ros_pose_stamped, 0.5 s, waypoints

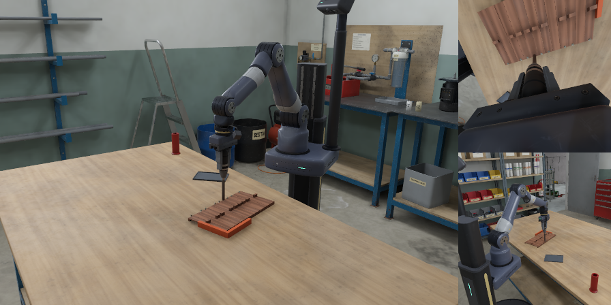R 578 -87 157, 0 -1 -100, 99 -16 0, 36. Base. Camera 1839 624 660, -84 -46 -30, -48 88 0
pose: {position: {x: 0.5779, y: -0.0866, z: 0.1570}, orientation: {x: 0.761, y: 0.649, z: -0.004, w: 0.003}}
gripper: {position: 0.0357}
base: {forward: 0.0000, left: 0.0000, turn_left: 0.000}

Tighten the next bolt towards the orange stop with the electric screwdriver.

pose: {position: {x: 0.5777, y: -0.0871, z: 0.1511}, orientation: {x: 0.761, y: 0.649, z: 0.001, w: 0.001}}
gripper: {position: 0.0007}
base: {forward: 0.0001, left: 0.0002, turn_left: 0.000}
